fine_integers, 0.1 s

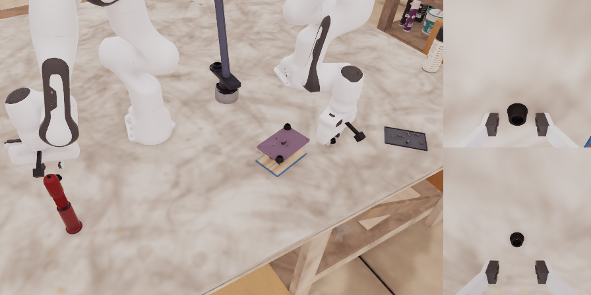R 124 -728 826, 0 0 -100, -34 -94 0, 46. L 432 209 780, 0 0 -100, 25 -97 0, 46. Camera 1107 -635 1705, -63 34 -70, 48 88 0
12447,-72786,82647,-30907,5480,-41,4607,43169,20881,77980,31155,3996,-42,4629

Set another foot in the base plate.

12456,-72789,82656,-30903,5482,-51,4607,43187,20868,77497,31152,4005,-1,4629
